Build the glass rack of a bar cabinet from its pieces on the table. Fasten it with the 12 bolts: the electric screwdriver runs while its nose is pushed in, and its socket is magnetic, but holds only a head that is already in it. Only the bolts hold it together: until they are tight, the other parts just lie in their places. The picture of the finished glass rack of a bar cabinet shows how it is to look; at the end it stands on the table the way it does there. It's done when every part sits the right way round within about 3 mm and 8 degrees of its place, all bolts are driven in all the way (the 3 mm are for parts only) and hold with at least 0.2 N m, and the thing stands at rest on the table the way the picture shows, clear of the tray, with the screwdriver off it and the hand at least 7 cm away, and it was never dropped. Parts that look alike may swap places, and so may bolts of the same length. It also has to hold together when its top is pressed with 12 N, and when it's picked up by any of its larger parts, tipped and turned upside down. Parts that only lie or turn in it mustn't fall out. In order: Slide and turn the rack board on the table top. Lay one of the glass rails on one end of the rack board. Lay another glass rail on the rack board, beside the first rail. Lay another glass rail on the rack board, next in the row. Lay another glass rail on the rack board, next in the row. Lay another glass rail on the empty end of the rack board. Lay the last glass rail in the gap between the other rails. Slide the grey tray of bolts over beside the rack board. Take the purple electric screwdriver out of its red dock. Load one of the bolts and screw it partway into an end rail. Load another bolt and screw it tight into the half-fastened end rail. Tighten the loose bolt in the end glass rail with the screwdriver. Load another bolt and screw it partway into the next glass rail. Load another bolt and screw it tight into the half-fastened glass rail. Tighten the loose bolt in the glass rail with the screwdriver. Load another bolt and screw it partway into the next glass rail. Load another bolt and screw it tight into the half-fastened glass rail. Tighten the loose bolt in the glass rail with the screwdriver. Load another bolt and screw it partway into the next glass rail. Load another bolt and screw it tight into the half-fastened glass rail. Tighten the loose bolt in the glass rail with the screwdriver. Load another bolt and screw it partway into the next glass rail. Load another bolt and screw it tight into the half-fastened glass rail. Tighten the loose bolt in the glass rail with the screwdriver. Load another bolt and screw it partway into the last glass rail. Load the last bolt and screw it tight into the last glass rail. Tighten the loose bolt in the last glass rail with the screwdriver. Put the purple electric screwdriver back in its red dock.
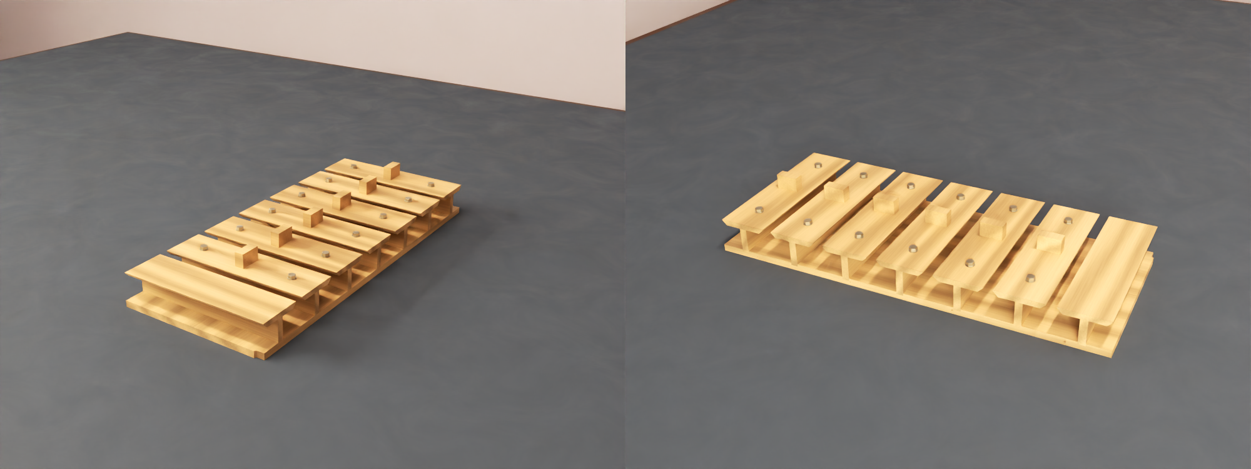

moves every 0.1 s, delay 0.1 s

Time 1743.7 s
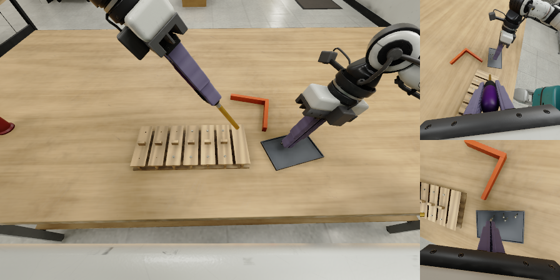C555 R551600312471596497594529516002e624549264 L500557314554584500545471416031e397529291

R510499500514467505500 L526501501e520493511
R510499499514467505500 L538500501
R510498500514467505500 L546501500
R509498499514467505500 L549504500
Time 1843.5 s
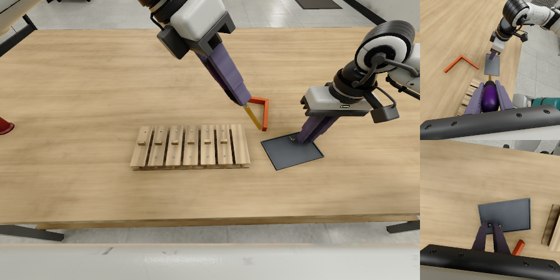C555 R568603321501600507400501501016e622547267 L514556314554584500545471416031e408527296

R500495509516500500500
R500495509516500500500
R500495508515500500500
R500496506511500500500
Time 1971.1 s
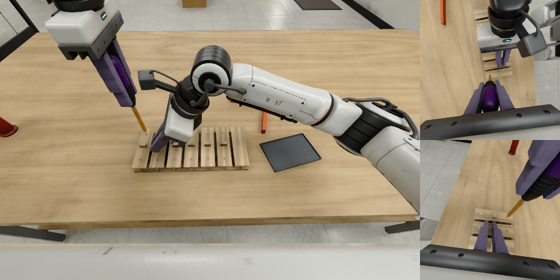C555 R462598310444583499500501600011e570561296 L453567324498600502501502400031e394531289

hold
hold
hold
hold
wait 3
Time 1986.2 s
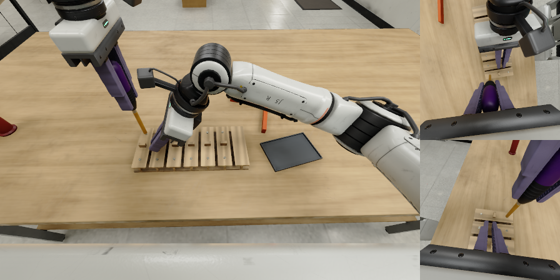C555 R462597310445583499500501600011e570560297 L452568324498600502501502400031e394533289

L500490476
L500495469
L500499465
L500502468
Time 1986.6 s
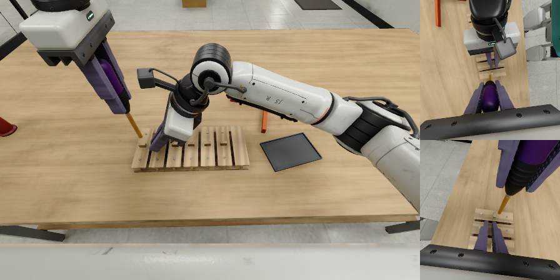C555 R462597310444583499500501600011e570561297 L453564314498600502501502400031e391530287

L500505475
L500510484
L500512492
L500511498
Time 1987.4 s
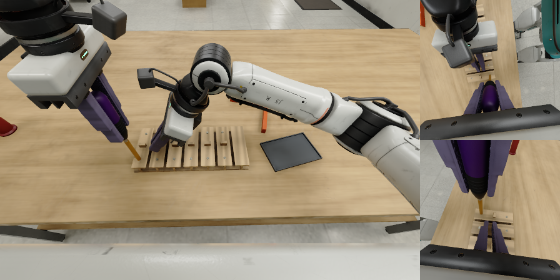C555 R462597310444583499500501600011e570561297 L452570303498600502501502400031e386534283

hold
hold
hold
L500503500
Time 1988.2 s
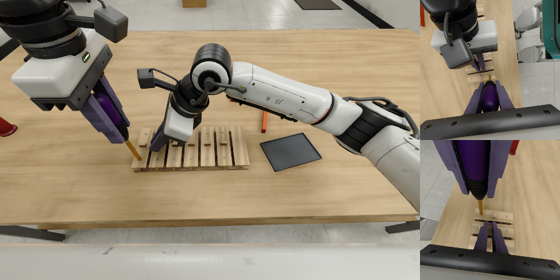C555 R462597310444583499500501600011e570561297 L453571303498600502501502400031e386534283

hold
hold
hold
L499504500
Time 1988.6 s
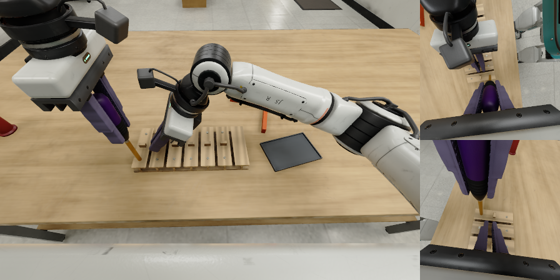C555 R462597310444583499500501600011e570561297 L453571303498600502501502400031e386534283

hold
hold
hold
hold
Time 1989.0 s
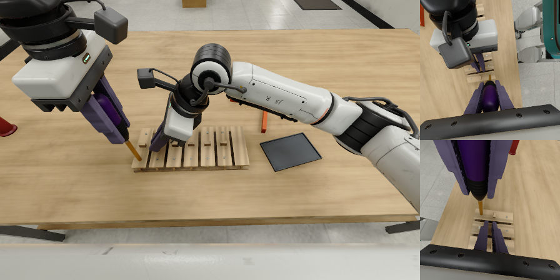C555 R462597310444583499500501600011e570561297 L453571303499600502501502400031e386534283

hold
hold
hold
L500504500
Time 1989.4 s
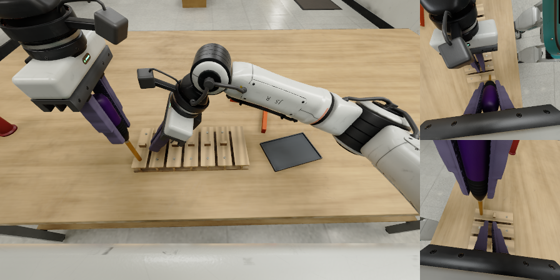C555 R462597310444583499500501600011e570561297 L453571303499600502501502400031e386534283

hold
hold
hold
hold
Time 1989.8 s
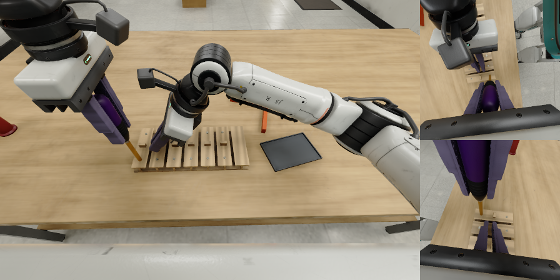C555 R462597310444583499500501600011e570561297 L453572303498600502501502400031e386534283

hold
hold
hold
hold
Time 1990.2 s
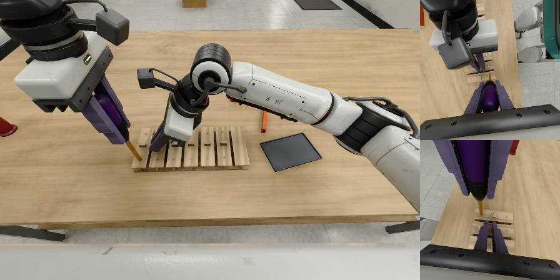C555 R462597310444583499500501600011e570561297 L453572303498600502501502400031e386534283

hold
L499504500
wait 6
L500502500
L500500500
L500498500
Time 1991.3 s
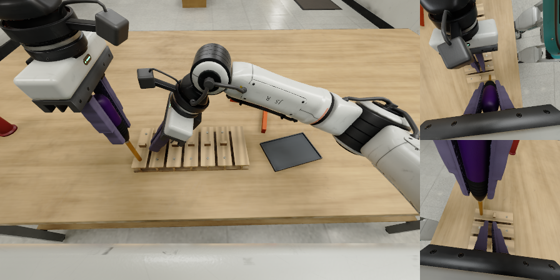C555 R462597310444583499500501600011e570561297 L453572303499600502501502400031e386534283

hold
hold
hold
hold
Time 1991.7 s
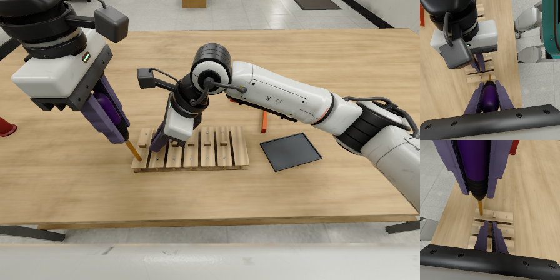C555 R462597310444583499500501600011e570561297 L453571303498600502501502400031e386534283

Le503508502
hold
hold
L499500500
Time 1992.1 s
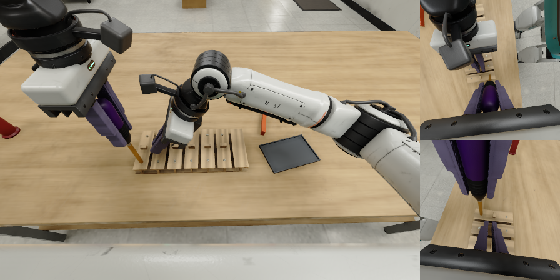C555 R462600310444583499500501600011e570562296 L453574303498600502501502400031e387539284

hold
hold
hold
hold
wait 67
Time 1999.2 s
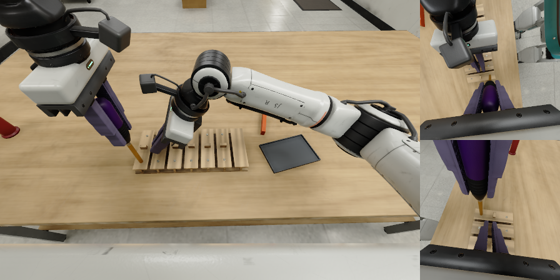C555 R462600310444583499500501600011e570562296 L453574303499600502501502400031e387539284

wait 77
L500499500
L500497500e499493500
L500492500e498485499
L500486499e498481499
R501501500 L501483499e498478498
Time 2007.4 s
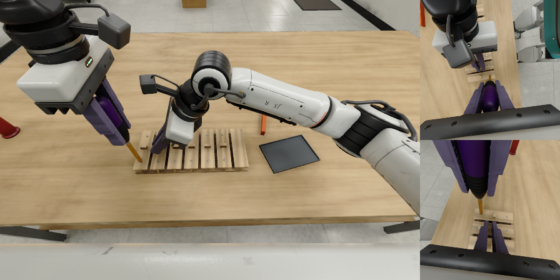C555 R462601310445583499500501600011e570563296 L453572303498600502501502400031e387537283

R501500500e499503501 L500483500e498479498
R502497500 L500485500e499482497
R503493500e501500504 L500489500
R509487499
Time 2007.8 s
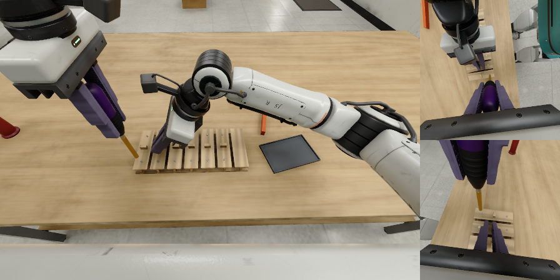C555 R462598310445583499500502600011e570561296 L453564302498600501501501400031e386526282

R518483497 L500496499
R530485496
R539485497
R545487495
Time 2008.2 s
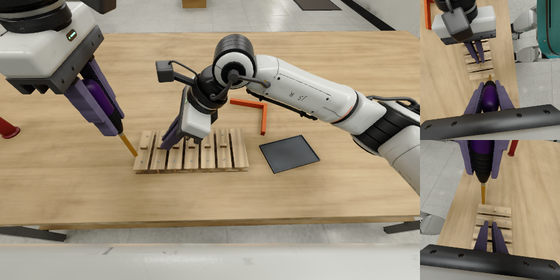C555 R472593309445583499501501600011e578559295 L453564302498600501501501400031e386526282

R547488494
R548488494
R549488495
R549488495
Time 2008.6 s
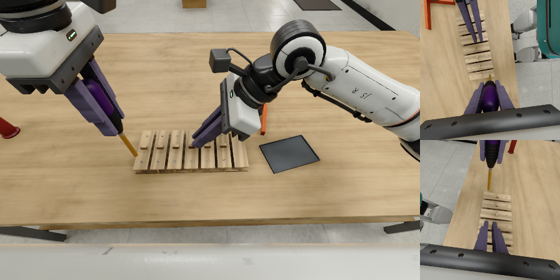C555 R493587306444583500501501600011e596557289 L453564302498600501501501400031e386526282

R548489494
R548489494
R549488494
R549488494
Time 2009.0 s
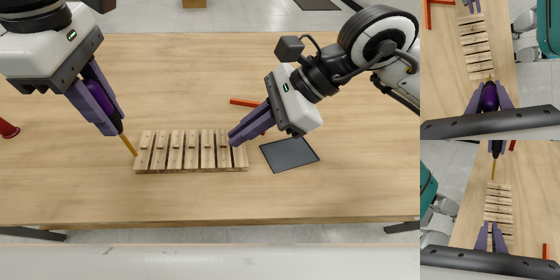C555 R517581304444583500501501600011e617552273 L453564302498600501501501400031e386526282

R548490494
R547490495
R547489495
R549488496
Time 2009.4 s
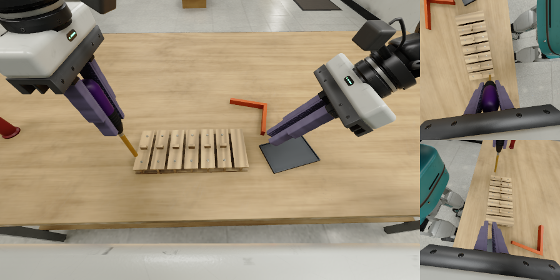C555 R538577301444583499501501600011e628546256 L453564302498600501501501400031e386526282

R550488496
R545490497
R538493497
R527495498
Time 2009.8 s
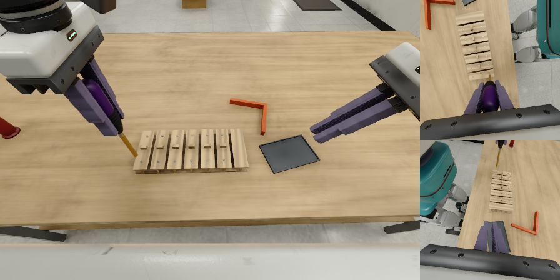C555 R557572299444583499500501600011e634539241 L453564302498600501501501400031e386526282

R517497498
R508498499
hold
R500500500
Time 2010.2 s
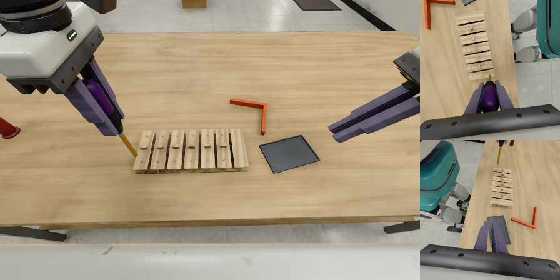C555 R562571299444583499500501600011e635537238 L453564302498600501501501400031e386526282

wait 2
B498500498
R503500498500501500500 L503500502500501500500 B490500488
R509500493500503500500 L510499504500503500500 B477501472
R516499487500505500500 L517498506501505500500 B464501457
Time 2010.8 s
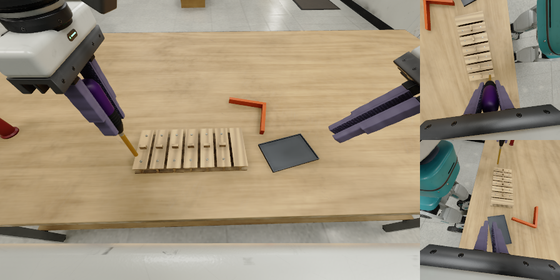C555 R562571298445583499501502600011e635537236 L453565302498600501500501400031e387526282

R520499484501506500500 L521498507501506501500 B453502445
R519499485500505500500e500479464 L521499506501506500500 B447503436
R515499488500505500500e499486472 L517498505501505500500e513496509 B443504432
R509500492 L510498504 B444504432
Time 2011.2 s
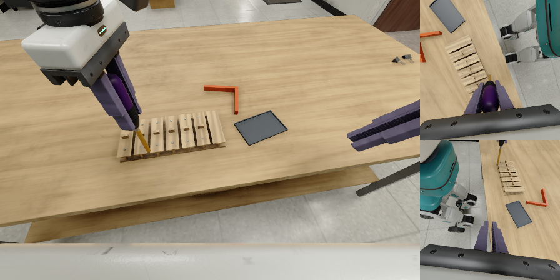C555 R569570293445583503509502600011e636527223 L461564306498600501492501400031e394525288

B448503437
R498501501 L497501500 B455502445
R492500507500498500500 L491500498500498499500 B465502457
R486500511500496500500 L485499495499496499500 B477501472
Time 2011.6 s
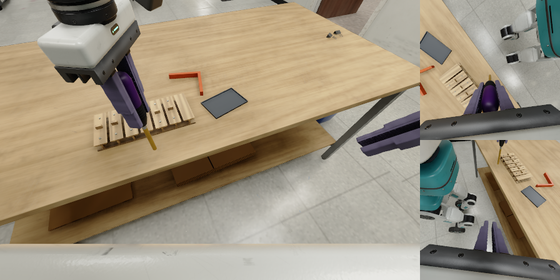C555 R571571292445583505511501599011e636527217 L463564307498600502490502401031e395524289

R481501515499494500500 L479500494499495500500 B490500488
R479501518499493500500 L477501492499494500500 B492500505
R478501518500493499500 L477500490500493500500 B483500522
R476499514500493499500 L475498486500492500500 B469499538
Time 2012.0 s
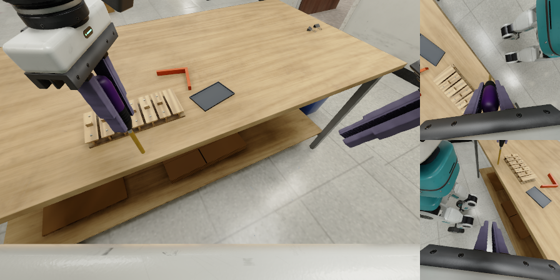C555 R564571297444583500503502600011e636534232 L455564304498600501497501400031e388525284

R476498513501493500500 L476498485500492500500 B456498551
R478500512501493500500 L479499487500494500500 B447497561
R481500509500495500500 L483499489500495501500 B442496567
R487499506500497500500 L488498492500496501500 B440496568
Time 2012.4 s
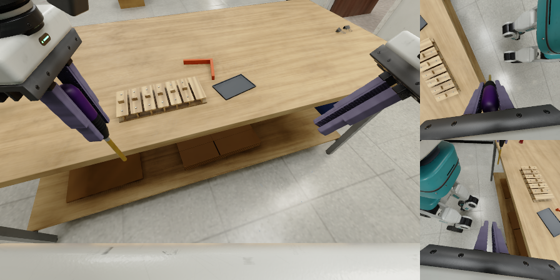C555 R554571303445583494492502600011e631543250 L445564298499600501508502400031e380526276

R493500504501498500500 L494499496 B443497565
R500500500501500500500 L500499499 B450497558
R507501498500502500500 L506499504500501500500 B459498548
R514501495500503500500 L512499508500503500500 B471499535
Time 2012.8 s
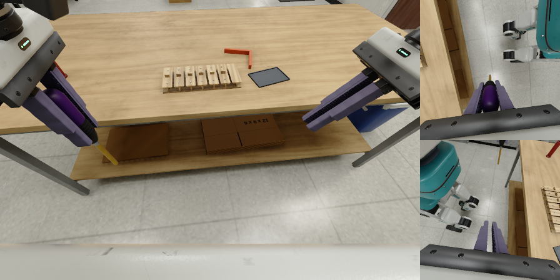C555 R551571305445583493489502599011e629544255 L443564297498600502511502401031e377527270

R518500491500505501500 L517500510499505500500 B485499519
R520500490500506501500 L520500512499506500500 B500500509
R516501492500505500500 L516500510500505500500 B514500514
R503501499500501500500 L503500503500501500500 B528501530
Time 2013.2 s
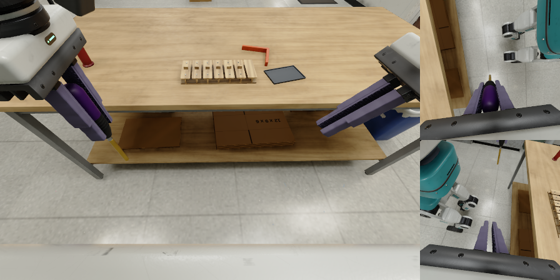C555 R559571301444583497497501600011e633540245 L450564301498600501504502400031e383526281

R490500507499496500500 L490500496500497500500 B540502547
R484501513499494500500 L484500492500495499500e485498484 B549503559
R483501512499494499500 L484500491500494499500 B554503566
R487500508500496499500 L488499492499495500500 B557503568
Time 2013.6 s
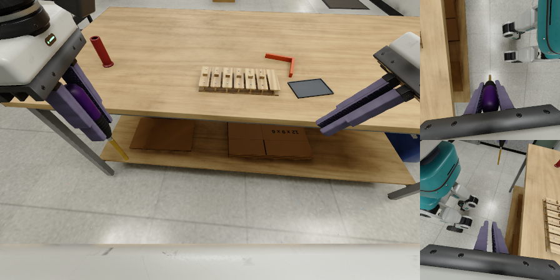C555 R555571304444583494492502600011e629544259 L446565298498600502509502400031e377527275

R492500505500498500500 L494499495 B556504567
R498500501 B551503561
R503500497501501500500 L502499501500501500500 B542502551
R509499493501503500500 L507499504501503500500 B531502538
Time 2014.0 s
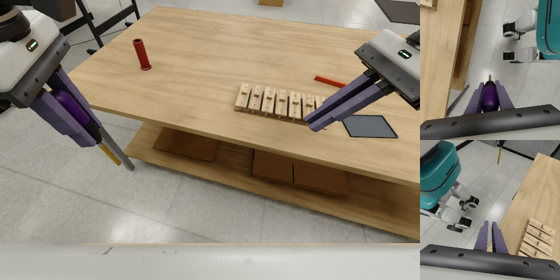C555 R552572305445583492488502599011e629545255 L444565296498600501512501401031e378527274

R514499489500505500500 L513499507501505501500 B518501522
R518499487500506500500 L517499510500506500500 B508500505
R522499484501507500500 L522498511501507500500 B510500488
R524499483501508500500 L524498512501507500500 B522499471
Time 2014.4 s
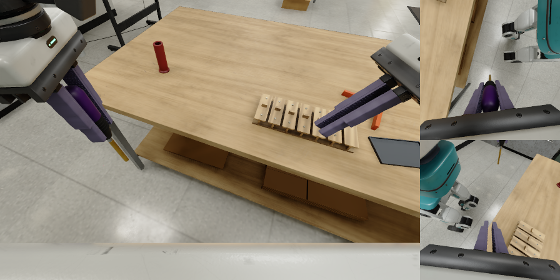C555 R559572301445583496496502600011e634539241 L450565301498600501504501400031e385526283

R522501485500508500500e508478456 L523499514500507500500 B537498456
R520502486499507501500 L522500513499507500500e519497514 B548498444
R516500487499506501500e501480466 L518500509500507500500 B555497436
R512499489500504500500 L513499506501505500500 B558497432
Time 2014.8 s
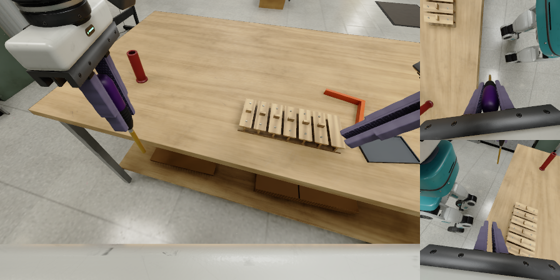C555 R567570295445583503507501600011e636531227 L458563305498600501494501400031e391524287

R508500492500502500500 L509499504501503500500 B557497433
L504500502500501500500 B552497439
R499500501 L498499499500499500500 B544497448
R494500506500498500500 L493498495501497500500 B533498460
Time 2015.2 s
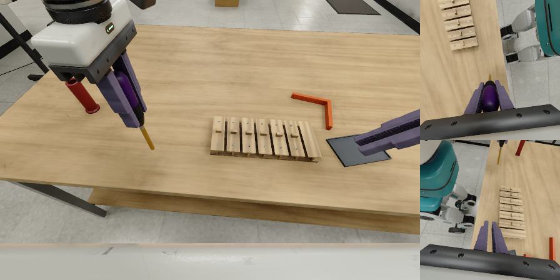C555 R570571291445583505511501599011e636526219 L462564307498600501489501401031e395523289

R489499510500495500500 L487498492501496500500 B519499476
R484499513500494500500 L482498490500494500500
R482499513500494499500 L480499489500494499500
R485499510500495499500 L484499492500495500500
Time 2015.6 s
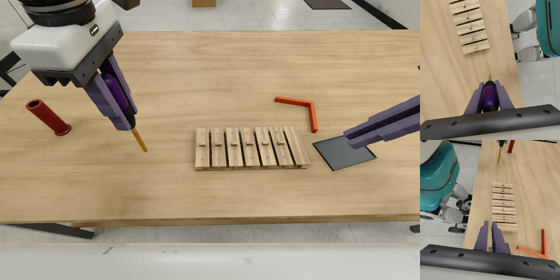C555 R566571296444583501505502600011e636532229 L457564304498600502496502400031e390524285

R491500506 L491499496
hold
R500500500
R500500500 L500499500
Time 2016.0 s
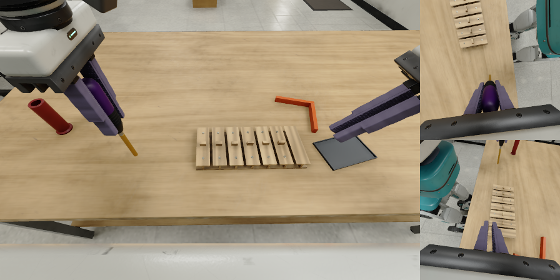C555 R562571299445583499501502600011e635538238 L453564302498600502500502400031e386525282

L500500500500499500500
hold
R500500500500499500500
R500500500500500500500
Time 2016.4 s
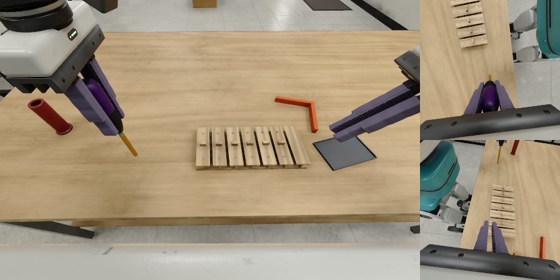C555 R562571299445583499501502600011e635538238 L453564302498600502501502400031e386525282

hold
hold
hold
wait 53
R501500500500500497500 L497497501
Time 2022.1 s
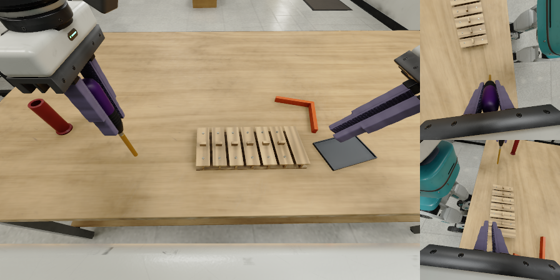C555 R562571299445583499501502600011e635538238 L453564302498600502501502400031e386525282

R502501500500500493500 L492494503e495494494
R503503499500500485500 L483488507e490487487
R505504499500500477500 L475482511e486482482
R507503500500500472500 L468477515e485479478
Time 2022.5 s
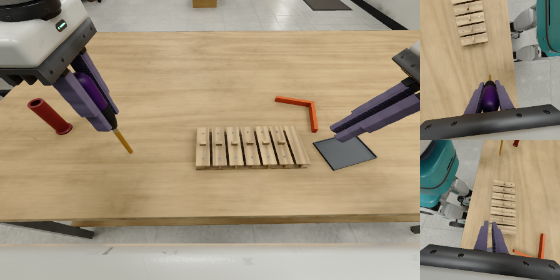C555 R563571299459591499501502600011e632540249 L447560305498600501501501400031e382519277

R508502500500500471500e480492548 L463476517e486477476
R507501500500500477500e484483535 L458478519e487480476
R504499500500500484500e490483521 L454481520e489483477
R502500499500500492500 L453487521e491486479
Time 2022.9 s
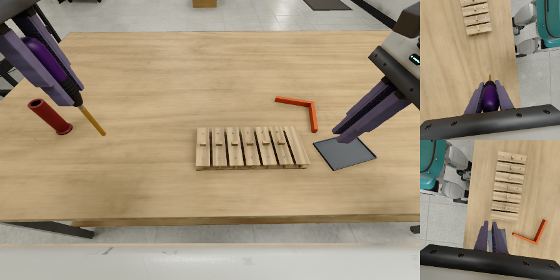C555 R567572299493600499502502600011e626537262 L433552311498600501501501400031e378513269

L453491522501501501500e494488483
R500500500500500500500 L452493522e496492488
L452493521
L452494521500500500500e500495496
